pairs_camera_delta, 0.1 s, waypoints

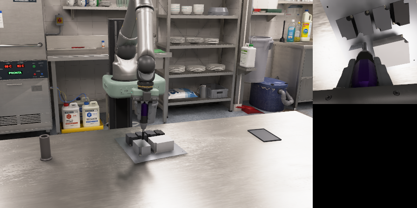R -53 55 1373, -5 98 19, 97 0 25, 31. Base. Camera 595, 2 -96 -29

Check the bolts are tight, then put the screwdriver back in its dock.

position x=+0 y=+3 z=+1 rotation rx=-0.8 ry=+10.3 rz=+2.3 grip=-31 | base forward=+0 left=-1 turn_left=+0.0
